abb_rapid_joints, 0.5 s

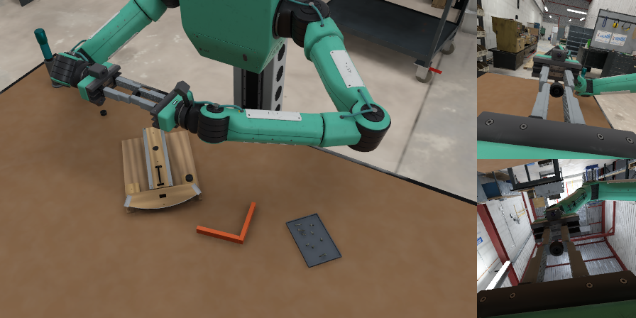R joints 52 31 -37 104 -62 52 -44, 579 -14 343, 0 100 0, -100 0 0, 32. L joints 79 45 -76 104 -19 33 -75, 579 10 341, 0 -100 0, -100 0 -1, 21. Torso joints 547. Base. Camera 1224 630 1034, -60 -33 -73, -47 88 0
T_ROB_R: MoveAbsJ [52.2,30.7,-36.5,104.0,-61.6,51.7,-44.3], vmax, fine, tool0;
T_ROB_R: g_MoveTo 32.5;
T_ROB_L: MoveAbsJ [78.7,44.7,-75.6,104.2,-18.7,33.0,-75.5], vmax, fine, tool0;
T_ROB_L: g_MoveTo 20.5;
Set_torso [546.8];
Set_base [0.0,0.0,0.0];

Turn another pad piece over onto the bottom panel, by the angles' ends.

T_ROB_R: MoveAbsJ [52.2,30.8,-36.6,104.2,-61.7,51.6,-44.2], vmax, fine, tool0;
T_ROB_R: g_MoveTo 22.8;
T_ROB_L: g_MoveTo 15.7;
